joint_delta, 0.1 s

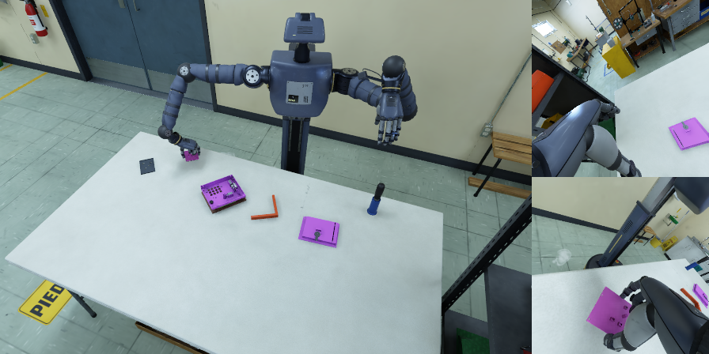R joints 31 94 -82 79 -46 72 30, 201 -567 826, -1 -1 -100, -38 92 0, 46, tips 15 4 124, 15 86 126, 7 45 64, -10 42 57, -21 41 52. L joints 91 42 -38 92 63 -115 32, 554 287 1318, 0 0 -100, -100 0 0, 96, tips 15 12 123, 21 -106 124, 4 -106 125, -13 -107 122, -28 -104 102. Torso joints 742. Base. Camera 1526 -25 2042, -70 -7 -71, -10 100 0

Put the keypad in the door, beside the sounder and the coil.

R502496507487547485565485t500509500i501491500m500500500r500500500l501499501 B500500500
